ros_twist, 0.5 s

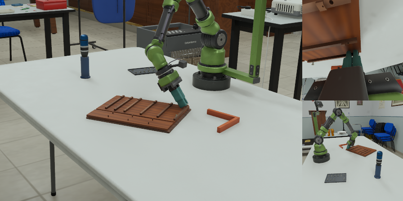R 319 187 33, -29 47 -83, -85 -53 0, 6. Camera 1341 1396 598, -55 -76 -33, -81 58 2

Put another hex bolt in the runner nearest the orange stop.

twist: {linear: {x: 0.000, y: 0.001, z: 0.001}, angular: {x: 0.00, y: 0.00, z: 0.00}}
gripper: {position: 0.021}
